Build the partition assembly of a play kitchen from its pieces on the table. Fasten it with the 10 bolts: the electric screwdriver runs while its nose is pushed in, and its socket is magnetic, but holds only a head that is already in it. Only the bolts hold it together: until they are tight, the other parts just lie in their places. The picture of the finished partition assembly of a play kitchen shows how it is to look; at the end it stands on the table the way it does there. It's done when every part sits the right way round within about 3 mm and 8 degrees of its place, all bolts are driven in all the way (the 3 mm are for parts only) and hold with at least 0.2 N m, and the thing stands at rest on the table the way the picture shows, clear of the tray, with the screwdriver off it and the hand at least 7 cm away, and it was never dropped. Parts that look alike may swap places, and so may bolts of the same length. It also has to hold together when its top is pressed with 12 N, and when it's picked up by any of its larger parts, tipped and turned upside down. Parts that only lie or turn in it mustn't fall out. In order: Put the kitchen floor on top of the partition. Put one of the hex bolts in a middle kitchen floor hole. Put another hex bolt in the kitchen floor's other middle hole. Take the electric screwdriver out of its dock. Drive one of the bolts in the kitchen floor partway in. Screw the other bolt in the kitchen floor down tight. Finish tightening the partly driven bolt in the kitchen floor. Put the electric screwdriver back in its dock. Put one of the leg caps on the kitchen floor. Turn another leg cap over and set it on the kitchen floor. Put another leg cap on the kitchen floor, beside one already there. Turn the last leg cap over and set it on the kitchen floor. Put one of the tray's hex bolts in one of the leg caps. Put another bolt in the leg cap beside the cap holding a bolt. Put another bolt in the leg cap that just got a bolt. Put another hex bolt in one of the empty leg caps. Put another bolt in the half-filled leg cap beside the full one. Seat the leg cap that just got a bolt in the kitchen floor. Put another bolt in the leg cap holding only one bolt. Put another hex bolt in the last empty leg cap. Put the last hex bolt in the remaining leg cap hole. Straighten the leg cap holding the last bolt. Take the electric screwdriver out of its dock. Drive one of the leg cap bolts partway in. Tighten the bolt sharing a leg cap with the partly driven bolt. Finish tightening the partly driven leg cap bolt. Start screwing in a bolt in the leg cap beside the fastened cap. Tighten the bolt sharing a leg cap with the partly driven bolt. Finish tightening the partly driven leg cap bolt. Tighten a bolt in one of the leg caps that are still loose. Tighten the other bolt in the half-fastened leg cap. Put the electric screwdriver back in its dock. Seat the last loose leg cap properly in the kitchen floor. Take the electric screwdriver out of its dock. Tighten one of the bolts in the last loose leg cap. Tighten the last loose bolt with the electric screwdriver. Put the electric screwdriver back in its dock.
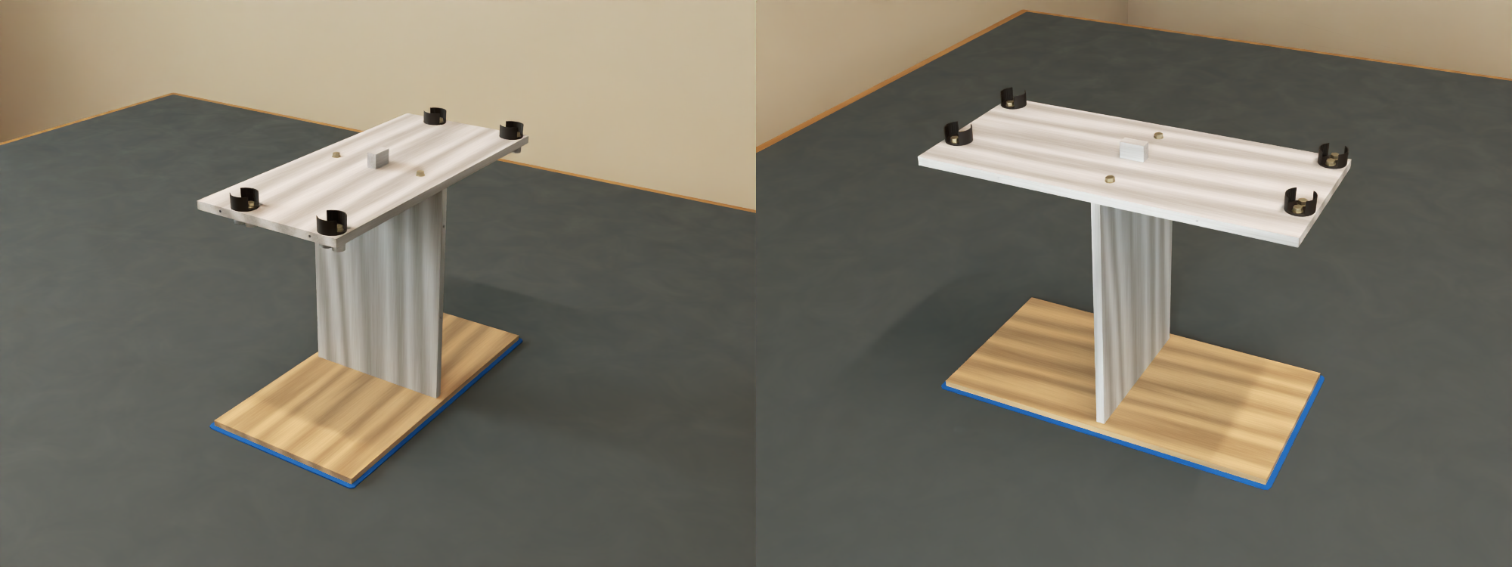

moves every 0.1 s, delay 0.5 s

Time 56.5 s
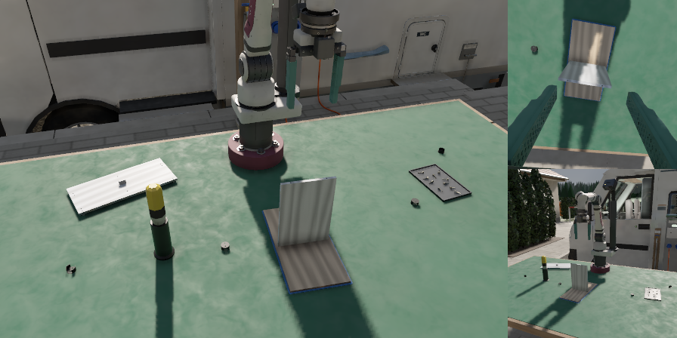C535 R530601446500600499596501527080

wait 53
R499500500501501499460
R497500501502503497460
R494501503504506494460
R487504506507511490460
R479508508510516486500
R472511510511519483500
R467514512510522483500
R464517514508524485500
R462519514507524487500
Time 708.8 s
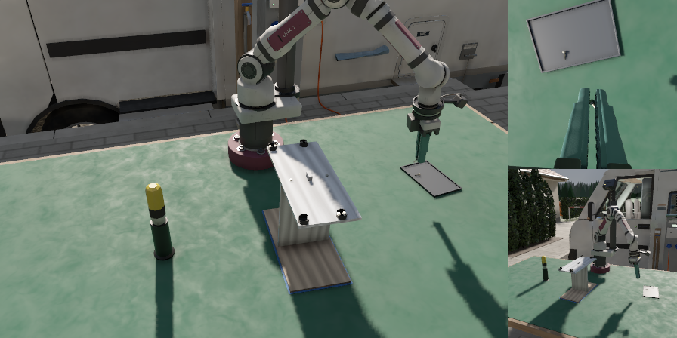C535 R607660484516598513506512401006

R467478466504513490500
R466480466503515489500
R466483466503516488500
R465485465503517488500
R465486465503518488500
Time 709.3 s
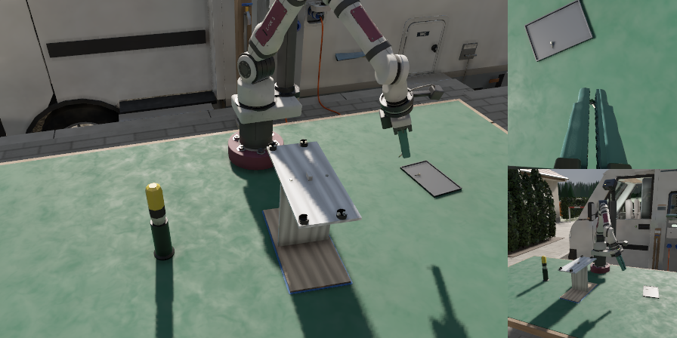C535 R589644466539590518490524403006

R466487464502519488500
R465488463500520487500
R463488461499521486500
R462489460498522486500
R462490461497523486500
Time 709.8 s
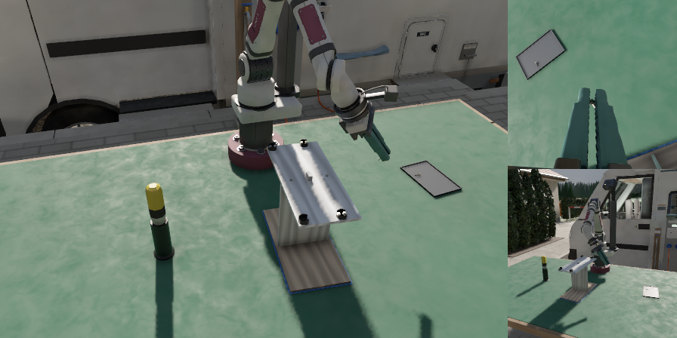C535 R572636450560579510471533410006

R461492461496524485500
R461493459494526485500
R461495459492528486500
R460496461491529487500
R463497464490530489500
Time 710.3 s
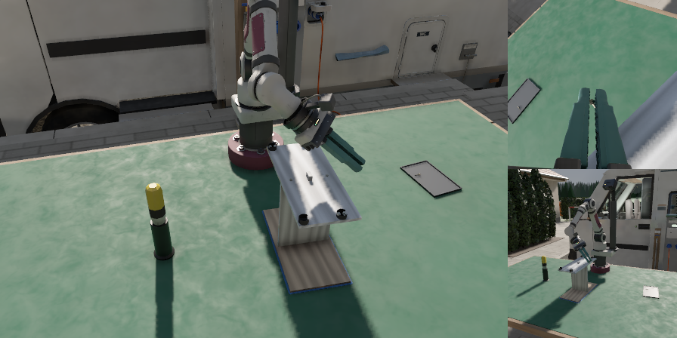C535 R551629428579559480448544427006

R467500468489530490500
R473504475490527492500
R480509483492522495500
R488513491495515497500
R494515496497509498500
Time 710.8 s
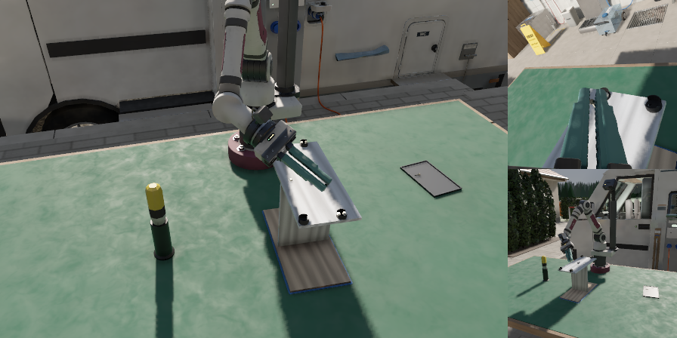C535 R533626409573535441432552447005

R497513498
R499509499
R500506500500501500500
R500504500
hold
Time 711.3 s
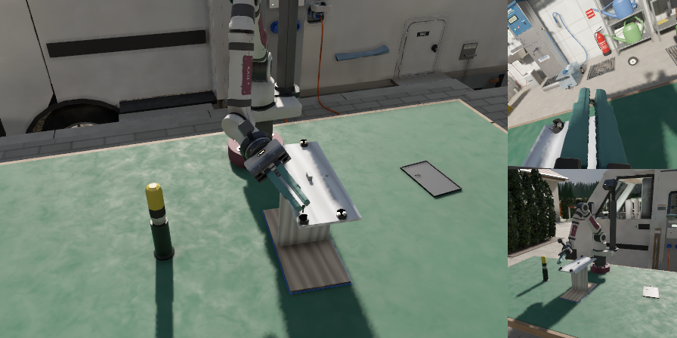C535 R522630399547517413422554468005

hold
hold
hold
hold
hold
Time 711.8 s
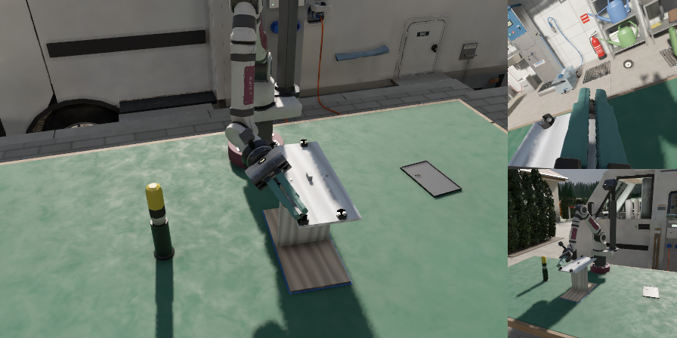C535 R522634399545517412421554470005

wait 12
R500500501500500498500
R500500501501500493500
R499500500502500491500
R499500500502500494500
hold
hold
hold
hold
hold
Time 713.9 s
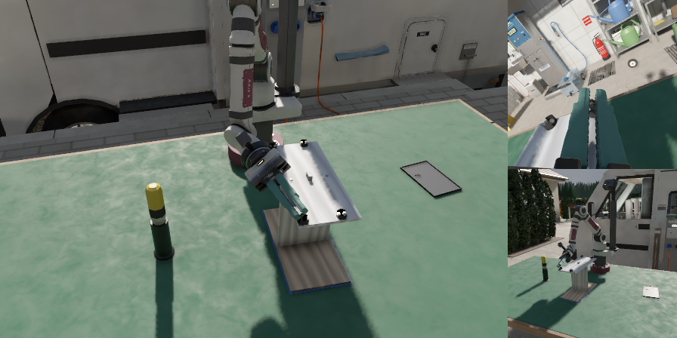C535 R522634399547514413426560470005

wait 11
R500500499502500500500
R500500498503500501500
hold
hold
hold
hold
hold
hold
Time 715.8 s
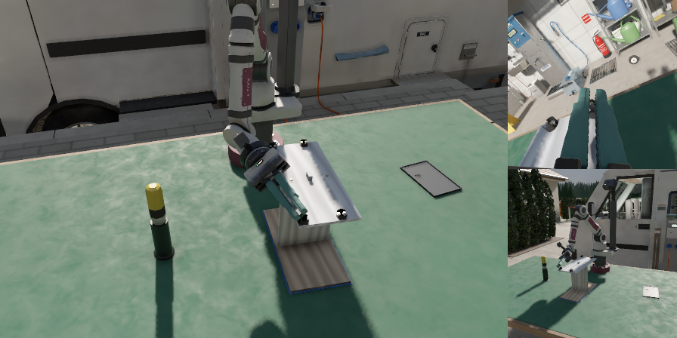C535 R522634399547516413427562472005

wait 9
R500501500
R500503500
hold
hold
hold
hold
hold
hold
hold
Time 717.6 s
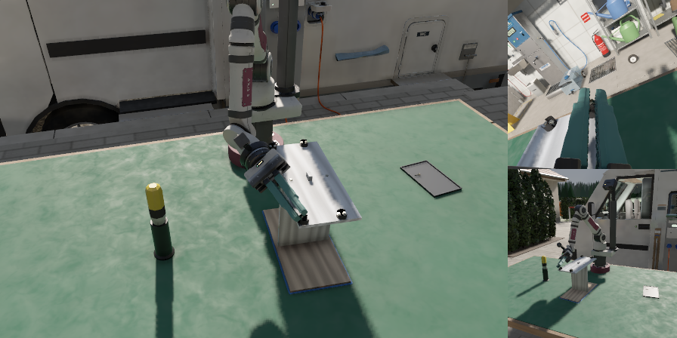C535 R522634399547516413427562472005

hold
hold
hold
hold
hold
hold
hold
hold
hold
hold
hold
hold
R500500500
R500499500
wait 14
R499500501499500499500
R499500502498500499500
hold
R500500500499500500500
hold
hold
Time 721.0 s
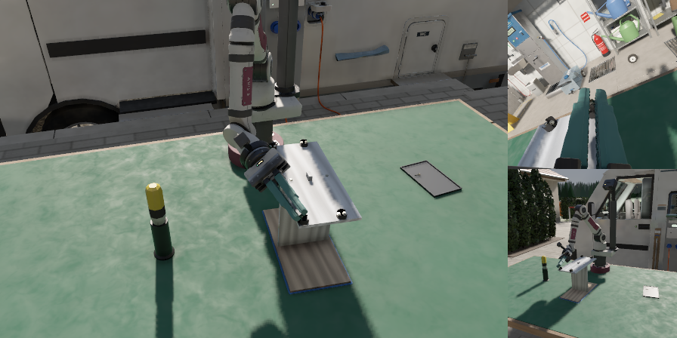C535 R522634399547517413427562472005

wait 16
R501500499
hold
hold
hold
hold
